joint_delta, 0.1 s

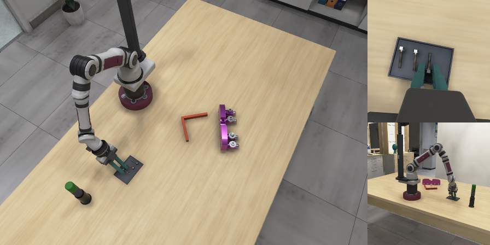R joints 80 46 113 53 39 -149, 187 -356 19, 50 2 -87, 4 -100 0, 13. Camera 629 -577 1158, -25 43 -87, 86 51 0

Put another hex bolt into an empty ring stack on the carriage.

R500485503483506517487
